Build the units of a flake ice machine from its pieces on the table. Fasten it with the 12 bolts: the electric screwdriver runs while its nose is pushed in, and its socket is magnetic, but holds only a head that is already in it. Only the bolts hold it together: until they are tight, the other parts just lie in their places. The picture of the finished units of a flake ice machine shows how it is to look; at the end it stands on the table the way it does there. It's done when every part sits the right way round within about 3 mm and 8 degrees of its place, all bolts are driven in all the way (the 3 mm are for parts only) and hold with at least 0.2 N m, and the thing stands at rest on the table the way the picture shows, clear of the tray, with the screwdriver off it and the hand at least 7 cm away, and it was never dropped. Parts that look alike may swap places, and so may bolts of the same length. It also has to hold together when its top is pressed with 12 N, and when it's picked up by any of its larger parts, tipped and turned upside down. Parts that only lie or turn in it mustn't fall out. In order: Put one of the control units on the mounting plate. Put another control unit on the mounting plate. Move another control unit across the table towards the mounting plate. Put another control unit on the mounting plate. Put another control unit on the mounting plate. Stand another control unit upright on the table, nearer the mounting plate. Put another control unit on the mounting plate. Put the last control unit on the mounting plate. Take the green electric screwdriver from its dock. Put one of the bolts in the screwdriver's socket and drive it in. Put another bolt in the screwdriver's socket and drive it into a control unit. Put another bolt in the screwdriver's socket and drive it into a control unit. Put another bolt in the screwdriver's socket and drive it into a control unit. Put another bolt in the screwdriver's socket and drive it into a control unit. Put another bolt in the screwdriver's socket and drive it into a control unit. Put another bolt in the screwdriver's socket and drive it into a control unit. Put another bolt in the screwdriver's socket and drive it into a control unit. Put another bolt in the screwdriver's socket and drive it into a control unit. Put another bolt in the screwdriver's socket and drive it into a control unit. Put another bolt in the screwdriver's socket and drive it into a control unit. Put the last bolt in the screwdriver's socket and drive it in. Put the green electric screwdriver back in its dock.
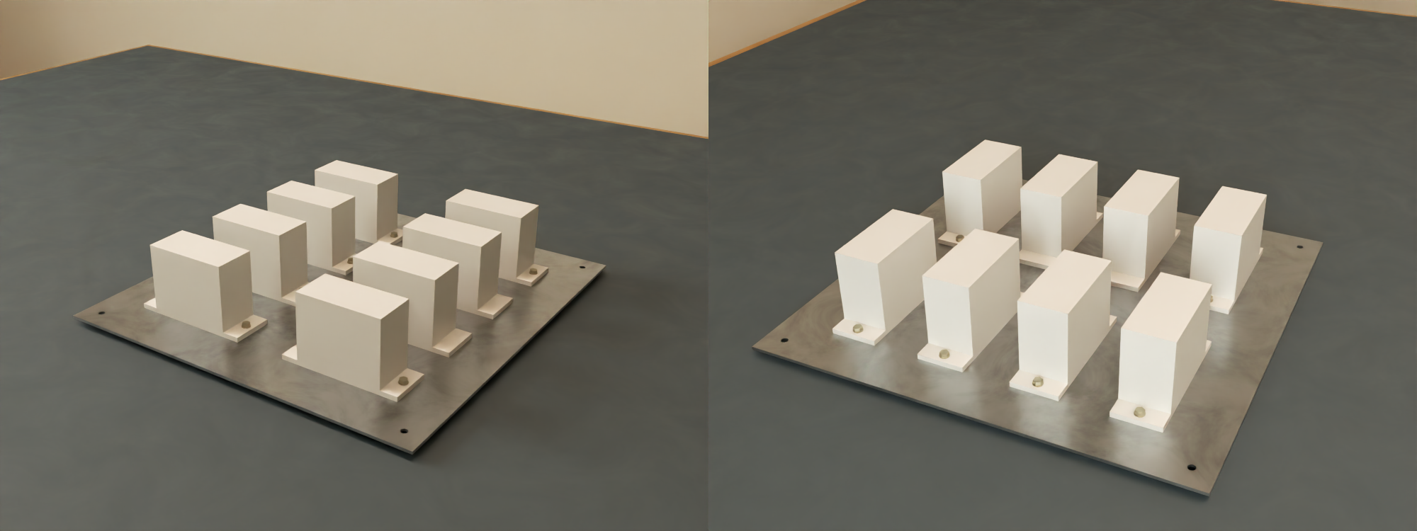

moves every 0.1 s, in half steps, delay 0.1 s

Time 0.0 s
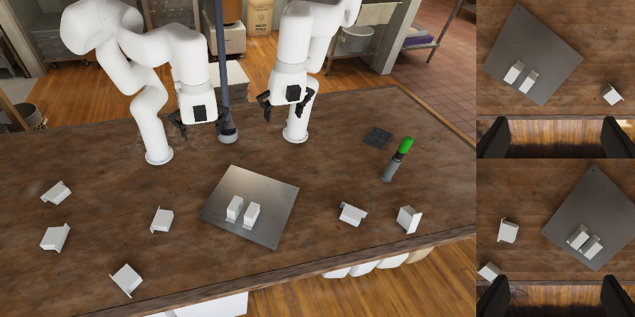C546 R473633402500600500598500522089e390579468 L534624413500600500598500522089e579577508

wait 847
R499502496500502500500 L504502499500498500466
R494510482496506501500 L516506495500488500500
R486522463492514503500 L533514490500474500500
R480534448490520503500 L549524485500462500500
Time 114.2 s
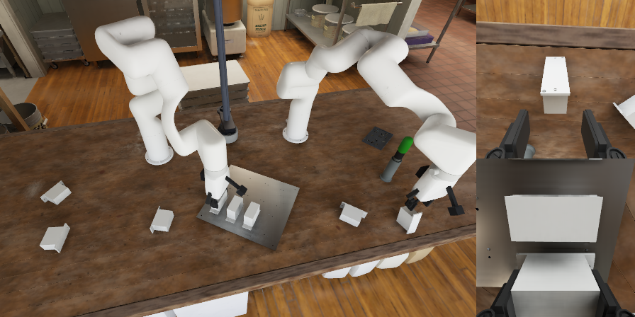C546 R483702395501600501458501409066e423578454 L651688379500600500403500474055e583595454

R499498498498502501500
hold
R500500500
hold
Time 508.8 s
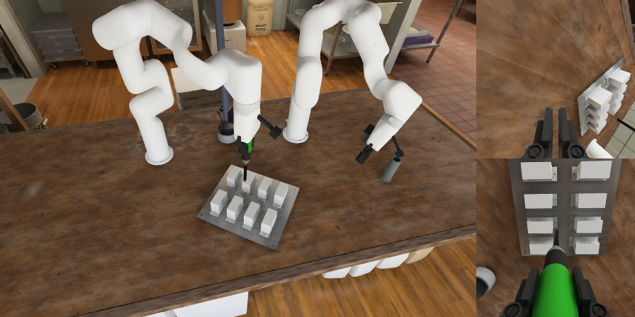C546 R507652408502600501457501410035e416576464 L621687431449577462454438436006e577577496

R501546502500500500500 L559502550532444508500
R500536500 L558502551531440507500
R500522500 L560504557531434507500
R500508500 L564504559529432508500
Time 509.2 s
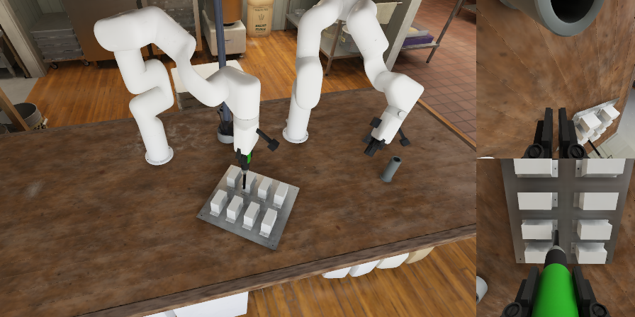C546 R507664409501600501458502409035e418577463 L634687442461583461490454412006e575576497

L565502561527430509500e498500497
L566500563523428507500
L561502562522428508500
L558502561519428508500
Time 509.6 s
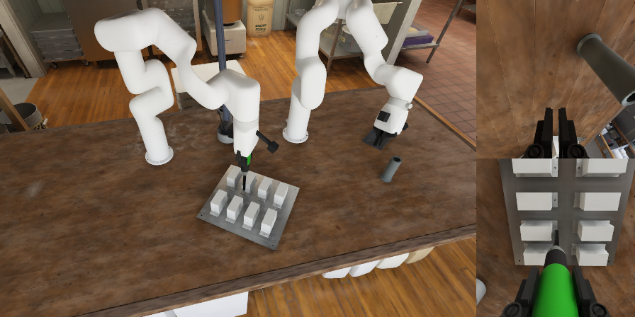C546 R507665409501600501458502409035e418577463 L648688456476589462541474413006e575576497

L558502561517426509500
L556504563516424508500
L553508565513424507500
L551508566509424508500
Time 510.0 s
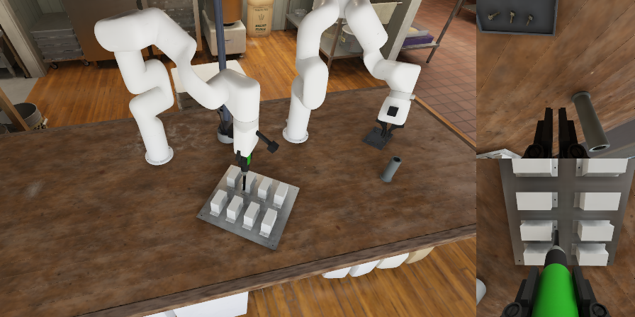C546 R507665409501600501458502409035e418577463 L660689469490593464583488446006e576576499

L551512569506424508500
L547516564505426506500
L546524566502424506500
L542528561499428506500
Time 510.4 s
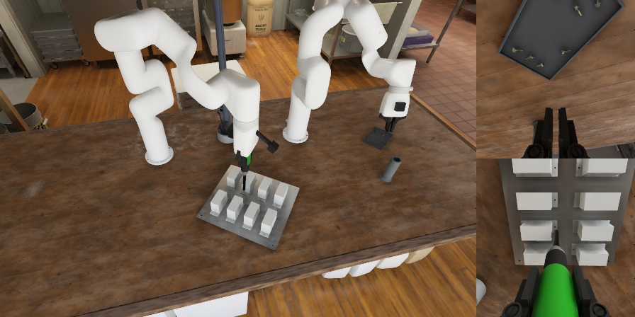C546 R507665409501600501458502409035e418577463 L671691484504594467600496500006e580577501

L537528555498436504500
L533524545498446501500
L523524533498460501500
L513528520498474501500
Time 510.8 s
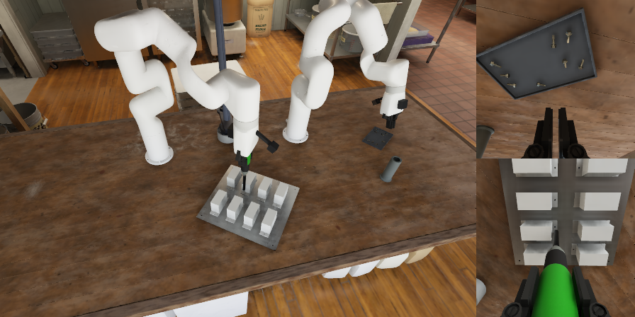C546 R507665409501600501458502409035e418577463 L680697496516594471588500547006e587578504

L507522509500486500500
hold
hold
hold
